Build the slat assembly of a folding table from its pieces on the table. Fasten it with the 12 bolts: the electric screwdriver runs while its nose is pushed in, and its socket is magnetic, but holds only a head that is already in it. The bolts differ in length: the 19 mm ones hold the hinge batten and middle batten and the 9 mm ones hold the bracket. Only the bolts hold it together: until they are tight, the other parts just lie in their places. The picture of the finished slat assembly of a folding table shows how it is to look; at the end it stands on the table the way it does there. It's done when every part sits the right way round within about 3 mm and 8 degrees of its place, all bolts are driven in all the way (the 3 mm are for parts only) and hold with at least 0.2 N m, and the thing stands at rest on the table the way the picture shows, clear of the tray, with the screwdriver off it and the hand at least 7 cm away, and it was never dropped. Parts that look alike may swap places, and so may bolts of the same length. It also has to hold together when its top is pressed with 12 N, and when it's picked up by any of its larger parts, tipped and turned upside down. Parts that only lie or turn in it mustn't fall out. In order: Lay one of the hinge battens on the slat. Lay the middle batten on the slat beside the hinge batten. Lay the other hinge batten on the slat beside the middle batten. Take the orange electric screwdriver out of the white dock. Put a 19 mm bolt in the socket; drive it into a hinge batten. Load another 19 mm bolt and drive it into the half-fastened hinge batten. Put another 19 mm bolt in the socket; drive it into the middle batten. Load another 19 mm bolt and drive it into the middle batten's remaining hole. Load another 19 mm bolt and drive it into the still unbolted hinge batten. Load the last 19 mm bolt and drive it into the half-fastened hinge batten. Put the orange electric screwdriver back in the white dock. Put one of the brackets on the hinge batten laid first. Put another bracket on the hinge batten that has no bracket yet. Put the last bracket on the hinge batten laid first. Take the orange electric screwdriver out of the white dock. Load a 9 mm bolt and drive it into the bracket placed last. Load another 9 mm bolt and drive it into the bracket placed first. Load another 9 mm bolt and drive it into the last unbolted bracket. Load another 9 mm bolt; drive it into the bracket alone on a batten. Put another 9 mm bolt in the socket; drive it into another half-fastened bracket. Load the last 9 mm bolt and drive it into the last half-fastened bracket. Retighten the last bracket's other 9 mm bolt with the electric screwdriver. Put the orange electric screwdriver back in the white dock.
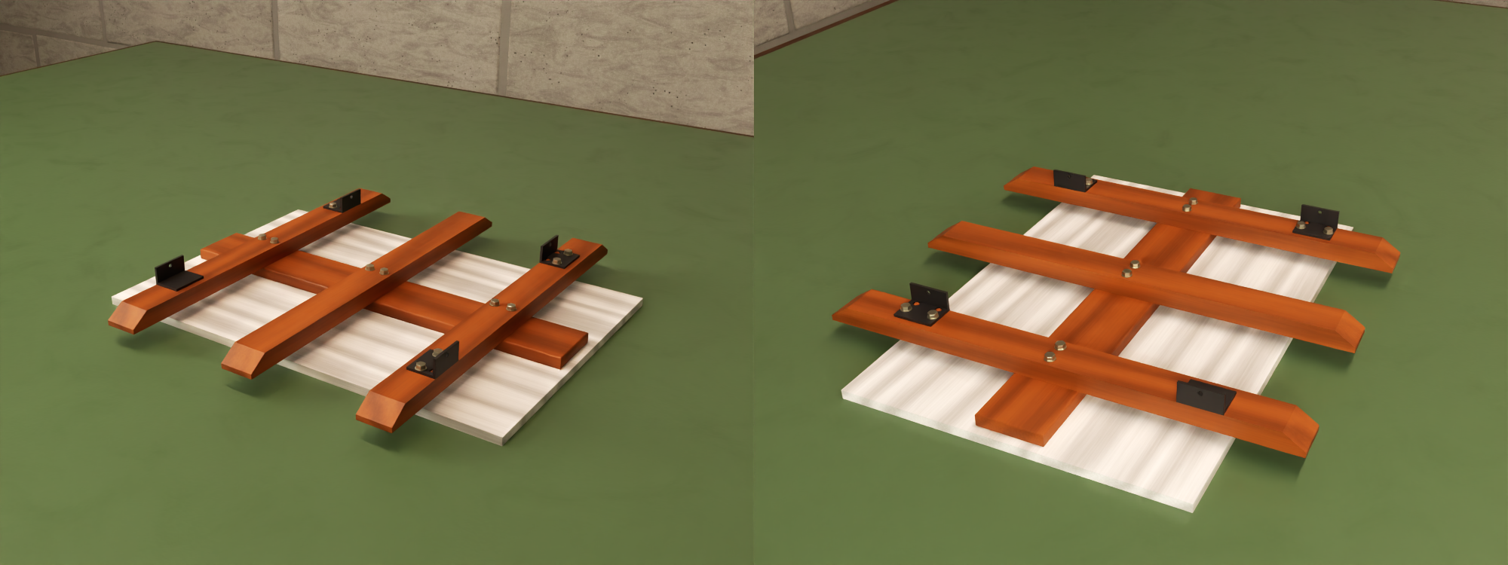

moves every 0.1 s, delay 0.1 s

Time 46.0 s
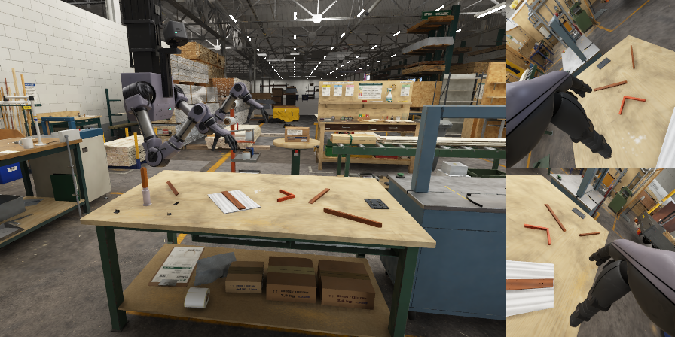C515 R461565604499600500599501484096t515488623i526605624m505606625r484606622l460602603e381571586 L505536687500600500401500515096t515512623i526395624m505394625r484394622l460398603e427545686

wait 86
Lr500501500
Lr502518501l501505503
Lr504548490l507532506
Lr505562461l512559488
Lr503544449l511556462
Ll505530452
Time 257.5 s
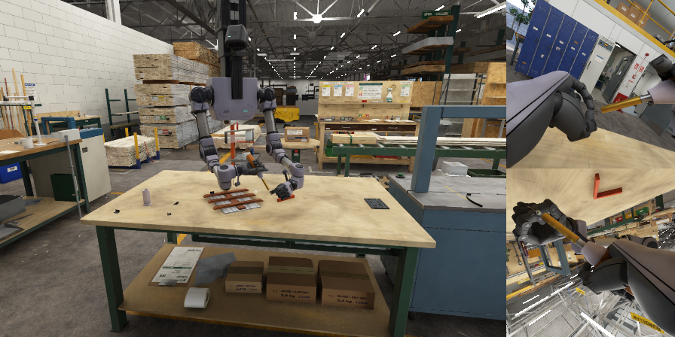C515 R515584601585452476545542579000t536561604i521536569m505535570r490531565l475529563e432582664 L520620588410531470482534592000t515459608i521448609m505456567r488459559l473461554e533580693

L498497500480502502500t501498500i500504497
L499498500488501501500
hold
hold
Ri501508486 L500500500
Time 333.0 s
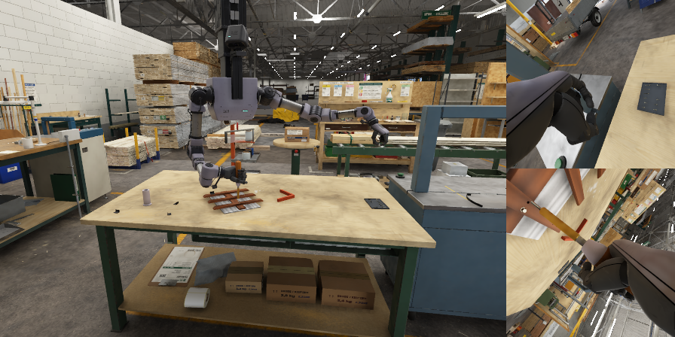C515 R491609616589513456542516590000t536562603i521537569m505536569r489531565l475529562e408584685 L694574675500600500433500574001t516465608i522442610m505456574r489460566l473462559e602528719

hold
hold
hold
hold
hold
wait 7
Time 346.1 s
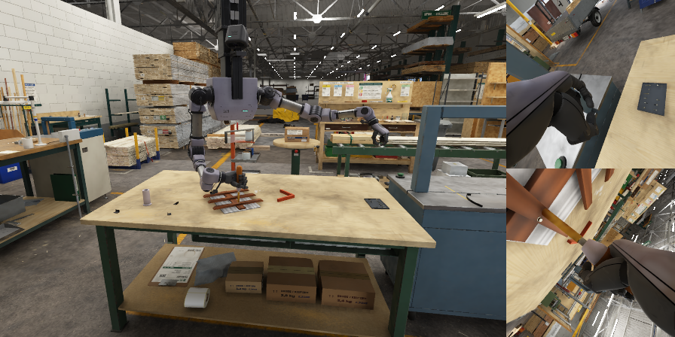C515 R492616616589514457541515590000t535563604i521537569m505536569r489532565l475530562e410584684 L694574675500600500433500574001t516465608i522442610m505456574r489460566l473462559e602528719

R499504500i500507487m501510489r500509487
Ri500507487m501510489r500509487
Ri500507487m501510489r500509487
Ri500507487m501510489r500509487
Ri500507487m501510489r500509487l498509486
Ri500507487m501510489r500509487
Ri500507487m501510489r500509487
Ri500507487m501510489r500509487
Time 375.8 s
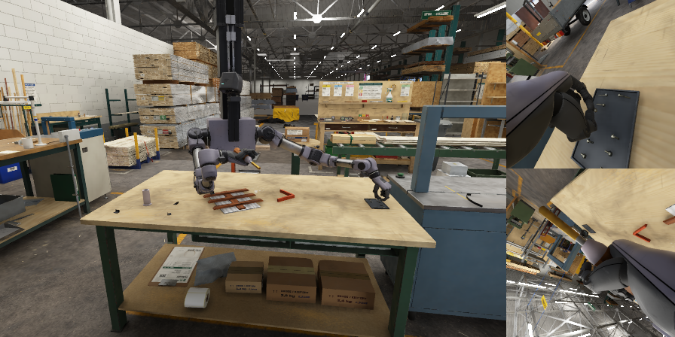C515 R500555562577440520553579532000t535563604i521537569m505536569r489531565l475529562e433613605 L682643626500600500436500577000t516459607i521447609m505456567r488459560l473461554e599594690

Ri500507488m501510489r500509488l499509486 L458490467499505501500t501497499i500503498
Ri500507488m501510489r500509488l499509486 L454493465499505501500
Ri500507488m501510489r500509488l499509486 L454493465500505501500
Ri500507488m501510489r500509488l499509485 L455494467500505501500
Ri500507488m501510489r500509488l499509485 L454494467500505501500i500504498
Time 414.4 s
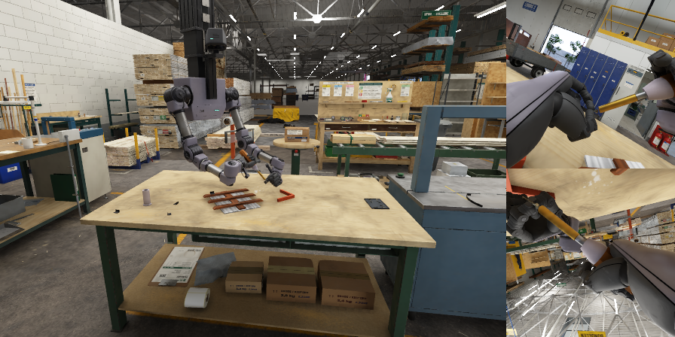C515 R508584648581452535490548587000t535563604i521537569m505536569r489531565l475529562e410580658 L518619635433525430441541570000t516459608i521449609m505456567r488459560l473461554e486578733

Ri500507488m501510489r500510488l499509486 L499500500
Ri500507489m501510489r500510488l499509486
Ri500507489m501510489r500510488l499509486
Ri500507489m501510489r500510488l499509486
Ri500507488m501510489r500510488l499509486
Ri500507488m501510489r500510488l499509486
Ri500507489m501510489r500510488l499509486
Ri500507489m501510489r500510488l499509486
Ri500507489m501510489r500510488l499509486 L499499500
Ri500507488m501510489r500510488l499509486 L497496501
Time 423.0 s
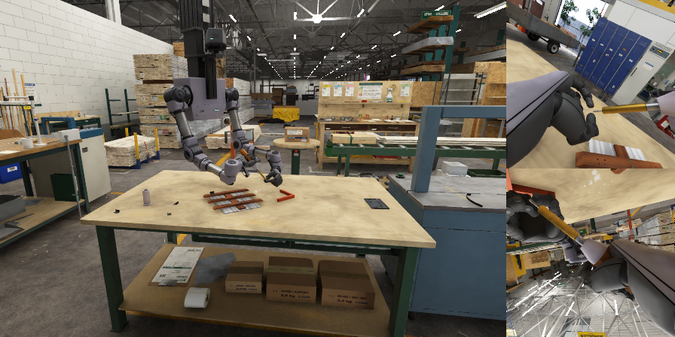C515 R508582648581453536490549587000t535563604i521537569m505536569r489531565l475529562e410580658 L519620635432539438437512576002t516466608i522442610m505457574r489460566l473462559e478581734

R476494501506507510500i500507488m501510489r500510488l499509486 L534500526506499496500
R471506496510512518500i500507488m501510489r500510488l499509486 L539499533508498495500
R471514493512515522500i500507489m501510489r500510488l499509486 L538498537508498494500
R473516492513516522500i500507489m501510489r500510488l499509486 L538497538508498494500
R475518492513516522500i500507489m501510489r500510488l499509486 L540497536509498494500
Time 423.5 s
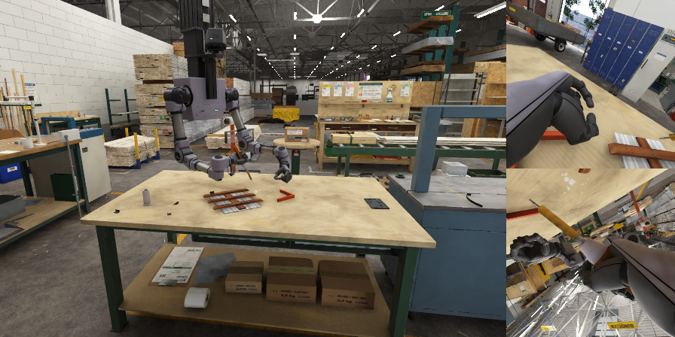C515 R495584646595472515496535594000t535563604i521537569m505536569r489531565l475529562e394584666 L537620650437551441436508576002t516466608i522442610m505457574r489460566l473462559e487580742

R476519493513516522500i500507489m501510489r500510488l499509486 L540498535509498494500
R476521492513516522500i500507489m501510489r500510488l499509486 L540499534508498494500
R480524492512514520500i500507488m501510489r500510488l499509486 L539500535508497495500
R487528495508509513500i500507488m501510489r500510488l499509486 L537500537508497495500
R493527498503504506500i500507489m501510489r500510488l499509486 L535499538508497494500
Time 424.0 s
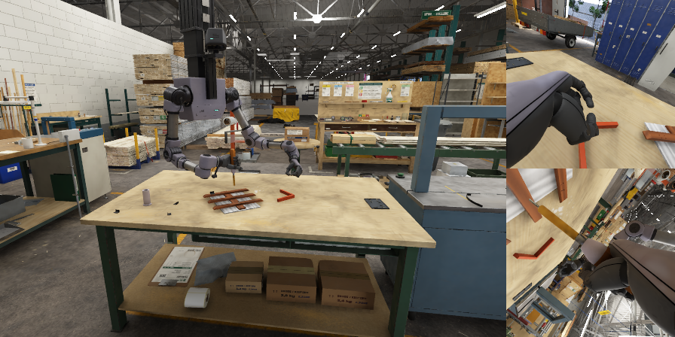C515 R484596641599508487512515598000t535563604i521537569m505536569r489531565l475529562e375584672 L557620669445565448433503574002t516466608i522442610m505457574r489460566l473462559e499575753

R497518501i500507489m501510489r500510488l499509486 L535499540508497494500
Ri500507489m501510489r500510488l499509486 L534500540508497495500
R501500500i500507489m501510489r500510488l499509486 L534501540508497495500
Ri500507489m501510489r500510488l499509486 L535501541508497495500
Ri500507489m501510489r500510488l499509486 L534501542508496495500
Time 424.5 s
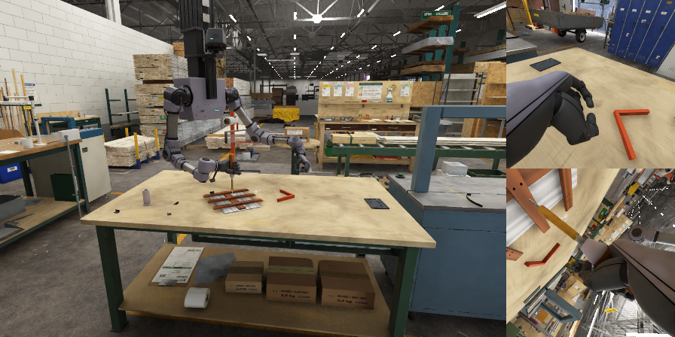C515 R483603641598510485514515598000t535563604i521537569m505536569r489531565l475529562e374584673 L577620693455578456429499570002t516466608i522442610m505457574r489460566l473462559e509568764

R500499500501500501500i500507489m501510489r500510488l499509486 L532501541508496495500
Ri500507489m501510489r500510488l499509486 L533500541508496494500
Ri500507488m501510489r500510488l499509486 L533497541507496494500
Ri500507488m501510489r500510488l499509486 L532492542507496495500
R500500500i500507489m501510489r500510488l499509486 L530487542508496495500
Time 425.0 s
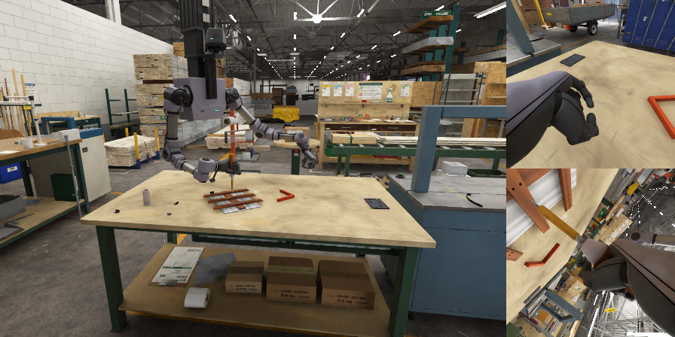C515 R483602641598511485514514598000t535563604i521537569m505536569r489531565l475529562e374584673 L592620712464586463425497566002t516466608i522442610m505457574r489460566l473462559e515562769

Ri500507489m501510489r500510488l499509486 L529484542508496495500
Ri500507489m501510489r500510488l499509486 L528482541508496495500
Ri500507489m501510489r500510488l499509486 L525481540507496496500
Ri500507489m501510489r500510488l499509486 L524479540506495495500
Ri500507489m501510489r500510488l499509486 L524478541507495495500
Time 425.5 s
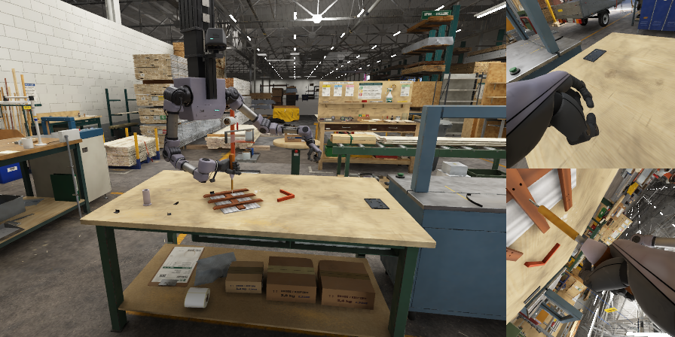C515 R483603641598511485514514598000t535563604i521537569m505536569r489531565l475529562e374584673 L607611734474592472420495559002t516466608i522442610m505457574r489460566l473462559e521554776

Ri500507489m501510489r500510488l499509486 L523477541507495495500
Ri500507489m501510489r500510488l499509486 L522473539506496496500
Ri500507489m501510489r500510488l499509486 L521471540506495496500
Ri500507488m501510489r500510488l499509486 L520470540507495496500
Ri500507488m501510489r500510488l499509486 L519471542507495496500
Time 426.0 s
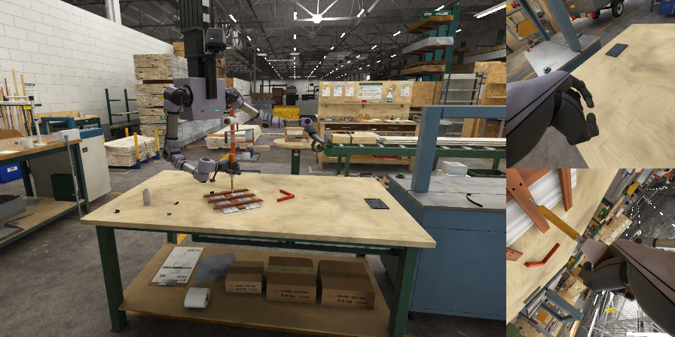C515 R483603641598511485514514598000t535563604i521537569m505536569r489531565l475529562e374584673 L618598755483597481414495551002t516466608i522442610m505457574r489460566l473462559e525545784

Ri500507489m501510489r500510488l499509486 L517472541506495496500
Ri500507489m501510489r500510488l499509486 L515471541506495495500
Ri500507489m501510489r500510488l499509486 L514470541506495495500
Ri500507489m501510489r500510488l499509486 L513469541506495496500
Ri500507489m501510489r500510488l499509486 L511466541506494496500
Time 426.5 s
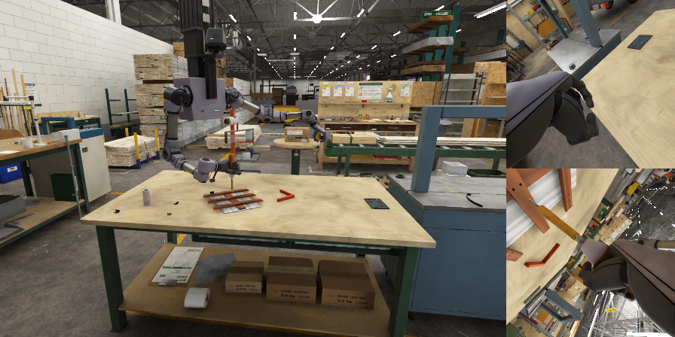C515 R483603641598511485514514598000t535563604i521537569m505536569r489531565l475529562e374584673 L626584777492599490410497543002t516466608i522442610m505457574r489460566l473462559e528535791

Ri500507489m501510489r500510488l499509486 L509464540506494496500
Ri500507489m501510489r500510488l499509486 L507467541506495496500
Ri500507489m501510489r500510488l499509486 L506475538505495496500
Ri500507489m501510489r500510488l499509486 L504498523
Ri500507488m501510489r500510488l499509486 L501518509
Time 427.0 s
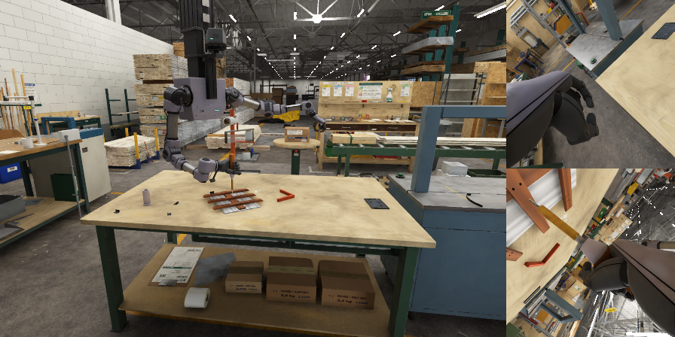C515 R483603641598511485514514598000t535563604i521537569m505536569r489531565l475529562e374584673 L631568797499600500406499534002t516466608i522442610m505457574r489460566l473462559e528524798

Ri500507488m501510489r500510488l499509486 L500519500
Ri500507489m501510489r500510488l499509486
Ri500507489m501510489r500510488l499509486 L501500500
Ri500507489m501510489r500510488l499509486
Ri500507489m501510489r500510488l499509486
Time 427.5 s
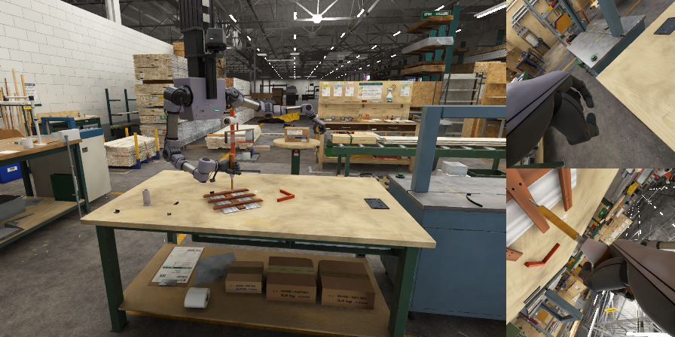C515 R483603641598511485514514598000t535563604i521537569m505536569r489531565l475529562e374584673 L631574798499600500406499534002t516466608i522442610m505457574r489460566l473462559e528526797

Ri500507489m501510489r500510488l499509486
Ri500507489m501510489r500510488l499509486
Ri500507489m501510489r500510488l499509486
Ri500507489m501510489r500510488l499509486
Ri500507489m501510489r500510488l499509486
Ri500507489m501510489r500510488l499509486
Ri500507488m501510489r500510488l499509486
Ri500507488m501510489r500510488l499509486
Ri500507489m501510490r500510488l499509486
Ri500507489m501510490r500510488l499509486
Ri500507489m501510489r500510488l499509486
R501501500i500507489m501510489r500510488l499509486
R501506500i500507489m501510489r500510488l499509486
R502511499i500507489m501510489r500510488l499509486
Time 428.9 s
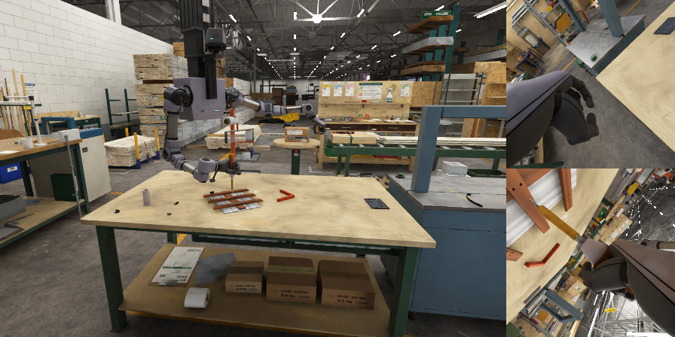C515 R483603641598511485514514598000t535563604i521537569m505536569r489531565l475529562e374584673 L631574798499600500406499534002t516466608i522442610m505457574r489460566l473462559e528526797

R502514499i500507489m501510489r500510488l499509486
R503513500i500507488m501510489r500510488l499509486
R502508500i500507488m501510489r500510488l499509486
Ri500507489m501510489r500510488l499509486
Ri500507489m501510489r500510488l499509486
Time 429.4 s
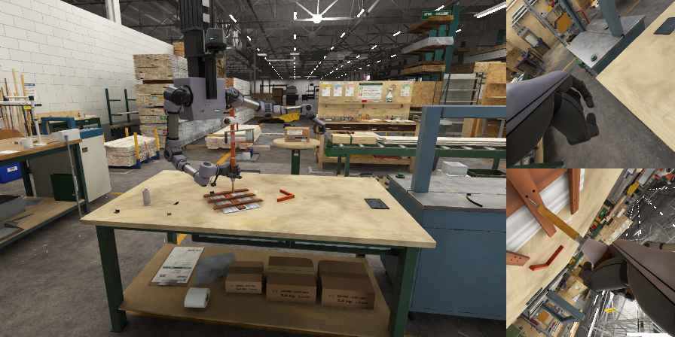C515 R484609641598511485514514598000t535563604i521537569m505536569r489531565l475529562e376584673 L631574798499600500406499534002t516466608i522442610m505457574r489460566l473462559e528526797

Ri500507489m501510489r500510488l499509486
Ri500507489m501510489r500510488l499509486
Ri500507489m501510489r500510488l499509486
Ri500507489m501510489r500510488l499509486
Ri500507489m501510489r500510488l499509486
Ri500507489m501510489r500510488l499509486
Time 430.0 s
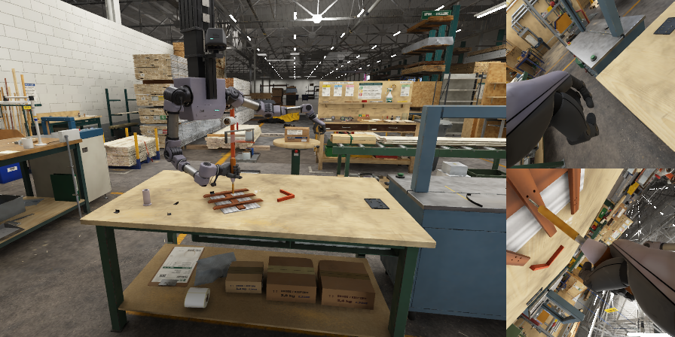C515 R484609641598511485514514598000t535563604i521537569m505536569r489531565l475529562e376584673 L631574798499600500406499534002t516466608i522442610m505457574r489460566l473462559e528526797

Ri500507489m501510489r500510488l499509486
R500500500i500507489m501510489r500510488l499509486
Ri500507489m501510489r500510488l499509486
Ri500507488m501510489r500510488l499509486
Ri500507488m501510489r500510488l499509486
Ri500507489m501510489r500510488l499509486
Ri500507489m501510489r500510488l499509486
R500501501i500507489m501510489r500510488l499509486
R499503501i500507489m501510489r500510488l499509486
R499504500i500507489m501510489r500510488l499509486
R500503499i500507489m501510489r500510488l499509486
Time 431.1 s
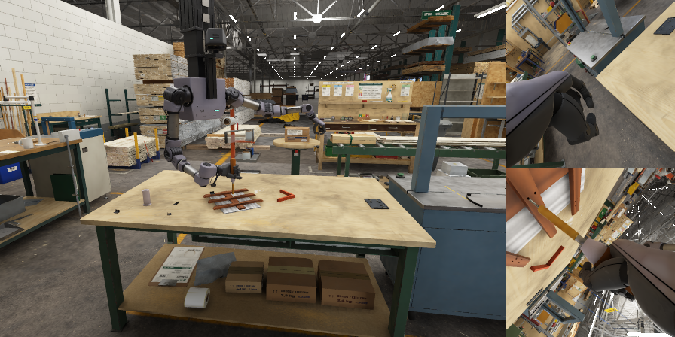C515 R484610641598511485514514598000t535563604i521537569m505536569r489531565l475529562e376584673 L631574798499600500406499534002t516466608i522442610m505457574r489460566l473462559e528526797

R500502499i500507489m501510490r500510488l499509486
R500502500i500507489m501510490r500510488l499509486
R500503500i500507489m501510489r500510488l499509486
R500503499i500507488m501510489r500510488l499509486
R500503499i500507488m501510489r500510488l499509486
